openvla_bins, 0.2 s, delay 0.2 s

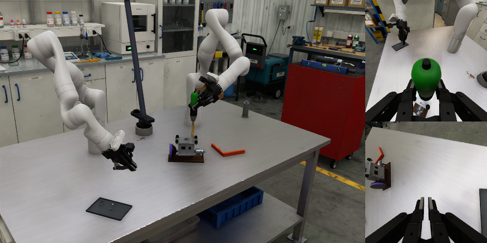R -210 180 1405, 55 64 54, -22 73 -65, 8. L 58 -80 1649, -77 62 -14, -43 -34 83, 34. Camera 804, 4 -93 -36

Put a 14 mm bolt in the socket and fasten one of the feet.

119 137 115 130 138 154 27 128 128 128 128 128 128 1
